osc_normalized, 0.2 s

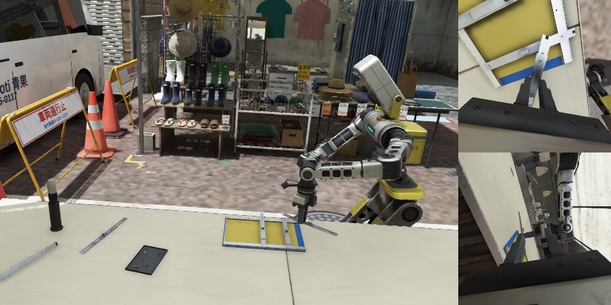R 388 211 912, -12 99 0, 2 0 100, 40. L 469 447 831, 0 -1 -100, -56 -83 0, 18. Base. Camera 731 1838 1608, 3 -94 -34, -100 -5 5

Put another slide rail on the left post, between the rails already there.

[0.000, 0.000, 0.000, 0.000, 0.000, 0.000, 0.27, 0.151, -0.040, 0.010, 0.004, -0.002, -0.434, 0.98, 0.000, 0.000, 0.000]
